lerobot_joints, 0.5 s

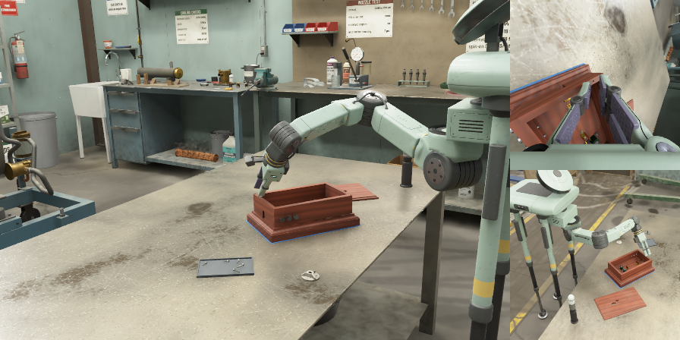R joints 35 109 -90 115 -110 95 38, 765 100 892, 55 -32 -77, 47 -65 60, 14. Torso joints 582. Base. Camera -55 1309 1359, 55 -79 -27, -82 -57 -3
{"j1.pos": 35.0, "j2.pos": 109.3, "j3.pos": -89.8, "j4.pos": 114.6, "j5.pos": -109.7, "j6.pos": 95.4, "j7.pos": 38.2, "grip.pos": 12, "t1.pos": 582.0, "forward.pos": 0.0, "left.pos": 0.0, "turn_left.pos": 0.0}

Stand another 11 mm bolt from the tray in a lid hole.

{"j1.pos": 30.0, "j2.pos": 106.3, "j3.pos": -95.0, "j4.pos": 120.4, "j5.pos": -126.9, "j6.pos": 106.5, "j7.pos": 91.7, "grip.pos": 12, "t1.pos": 581.4, "forward.pos": 0.0, "left.pos": 0.0, "turn_left.pos": 0.0}
